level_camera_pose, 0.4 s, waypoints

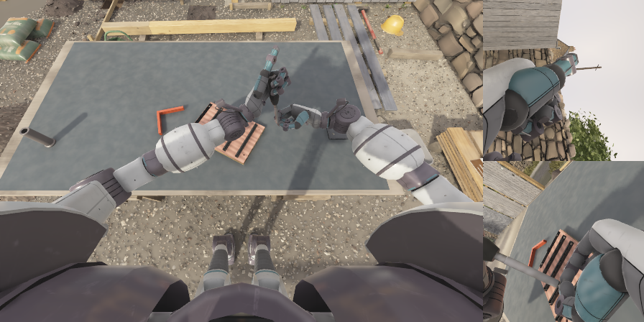R 142 587 397, -89 13 -43, -37 33 87, 0, tips 24 49 133, 28 65 135, 9 56 78. L 155 365 406, 78 -58 -21, -28 -2 -96, 0, tips 85 -118 98, 32 -46 83, 7 -42 72. Base. Head 0 68. Camera 725, 0 93 38, 100 0 0
R536647349411513457463533587000t500500500i500500500m500500500 L539591351578442479472498404000t500500500i500500500m500500500 B500500500 E500500

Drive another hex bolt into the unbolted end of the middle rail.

R535646349411513457463533587000t500504498i500498499 L538590352578441479472498404000t499500500i500498496m500496498
